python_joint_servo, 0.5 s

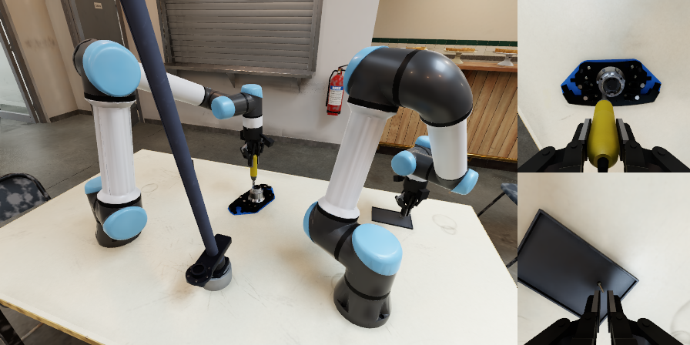R joints -35 12 126 138 90 109, 505 -572 46, 0 0 -100, 58 -82 0, 8. L joints 30 8 105 115 89 100, 446 41 186, 1 -2 -100, -94 34 -2, 29. Camera -506 -309 682, 83 28 -48, 33 -94 1
right.servo_j([-0.619, 0.213, 2.200, 2.413, 1.571, 1.905])
right.gripper.move(0.008)
left.servo_j([0.520, 0.146, 1.841, 2.000, 1.560, 1.746])
left.gripper.move(0.029)

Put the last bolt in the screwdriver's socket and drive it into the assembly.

right.servo_j([-0.624, 0.208, 2.202, 2.412, 1.570, 1.512])
right.gripper.move(0.009)
left.servo_j([0.521, 0.150, 1.852, 2.016, 1.562, 1.747])
left.gripper.move(0.020)
